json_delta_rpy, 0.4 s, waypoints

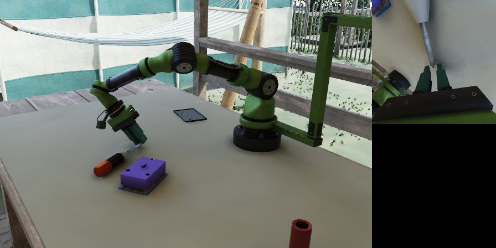R 369 -190 27, -46 35 -81, 41 -73 -55, 18. Camera 923 906 548, -53 -77 -35, -83 56 1

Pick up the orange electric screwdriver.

{"arm": {"position": {"x": 5.5, "y": -2.7, "z": 10.3}, "rotation": {"roll": -0.4, "pitch": 0.0, "yaw": 0.0}}}
